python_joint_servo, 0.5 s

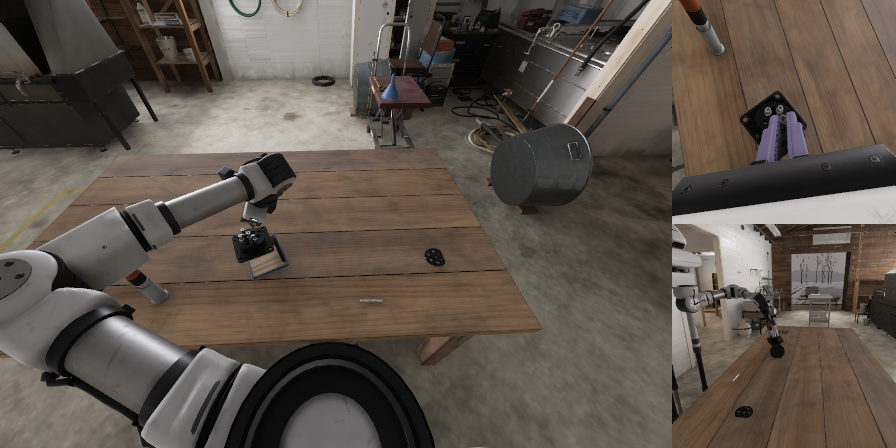R joints -73 99 93 119 118 95 44, 715 217 1004, 27 54 -80, 96 -9 27, 9. Torso joints 687. Base. Camera 248 -4 1476, 67 -3 -75, -5 -100 0
arm.servo_j([-1.272, 1.731, 1.624, 2.082, 2.068, 1.665, 0.773])
arm.gripper.move(0.009)
torso.move(0.687)
base.move(0.000, 0.000, 0.000)

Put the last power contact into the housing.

arm.servo_j([-1.244, 1.726, 1.697, 2.073, 2.155, 1.659, 0.741])
arm.gripper.move(0.000)
